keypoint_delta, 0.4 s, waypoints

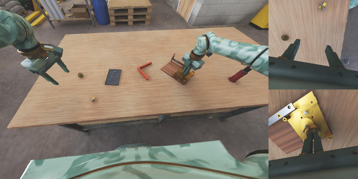R 347 454 431, -1 100 0, 45 0 -89, 5. L -353 328 286, 0 100 0, -23 0 -97, 70. Base. Camera 510, 0 84 54, 100 0 0

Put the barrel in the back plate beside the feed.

R500500501495501509505501489 L500500500 B500500500
